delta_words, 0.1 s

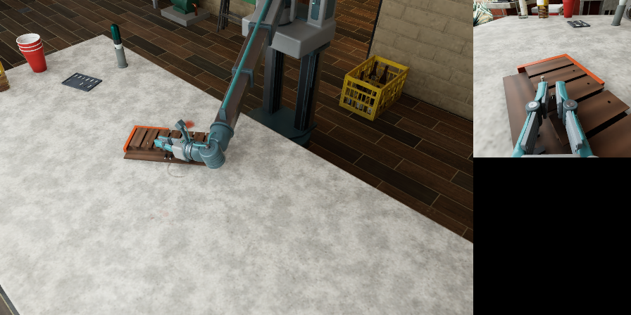R -269 895 1049, -83 20 53, 54 -1 84, 10. Base. Camera 936, 0 68 73, 100 0 0

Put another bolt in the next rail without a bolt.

R left 2 up 12 tipaway 0
